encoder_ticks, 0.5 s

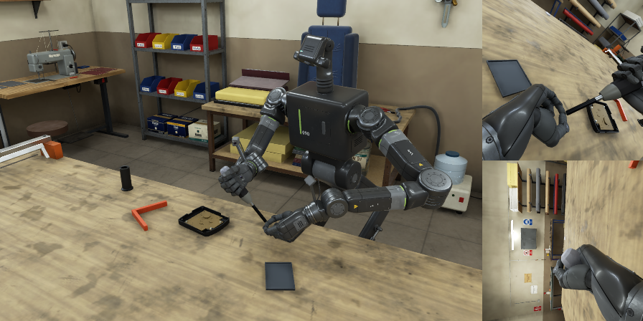R joints 51 -1 -46 91 -23 -39 171, 643 119 240, 52 76 40, 84 -35 -42, 0, tips 35 64 103, 20 37 68, 5 36 68, -9 32 64, -22 30 63. L joints 53 61 -57 107 70 -25 85, 556 166 64, 13 -91 -39, -94 -24 25, 0, tips 18 -39 106, 19 -51 108, 7 -45 63, -10 -43 56, -22 -42 51. Torso joints 184. Base. Camera 1341 903 734, -63 -68 -39, -73 69 -2
2632,2034,1530,3082,1789,1602,3999,0,35,64,103,20,37,68,5,36,68,-9,32,64,-22,30,63,2649,2743,1399,3263,2842,1768,3014,0,18,-39,106,19,-51,108,7,-45,63,-10,-43,56,-22,-42,51,184,0,0,2048

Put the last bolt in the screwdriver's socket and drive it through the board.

2635,2032,1531,3080,1794,1596,3997,0,34,67,101,22,46,57,5,44,59,-10,43,53,-22,41,47,2694,2675,1428,3071,3350,1549,2555,0,18,-45,102,20,-46,105,7,-44,63,-10,-43,56,-21,-42,51,184,0,0,2048
